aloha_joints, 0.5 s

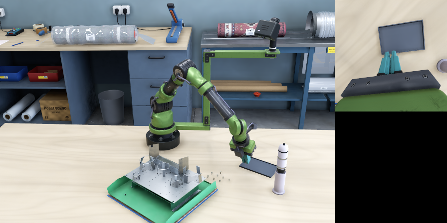R joints -35 39 18 95 1 62 50, 225 391 57, -37 22 -90, 48 87 2, 6. Camera 1553 246 907, -90 -13 -42, -12 99 -4
[-0.606, 0.686, 0.319, 1.653, 0.011, 1.088, 0.878, 0.06]

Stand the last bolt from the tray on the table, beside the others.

[-0.946, 0.500, 0.032, 1.908, -0.455, 0.826, 1.427, 0.00]
